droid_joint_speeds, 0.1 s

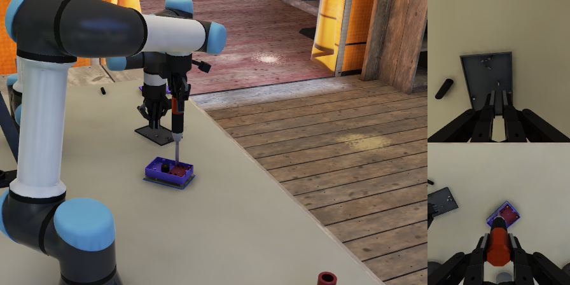R joints 37 13 92 105 90 37, 435 33 237, 0 0 -100, 0 -100 0, 32. L joints 0 4 134 137 92 106, 453 294 55, -1 3 -100, -96 -27 0, 10. Camera -117 -1371 876, 39 80 -45, 91 -41 4

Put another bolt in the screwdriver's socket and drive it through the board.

[0.00, 0.00, 0.00, 0.00, 0.00, 0.00, 0.73, 0.00, 0.07, 0.03, 0.10, 0.00, 0.00, 0.89]
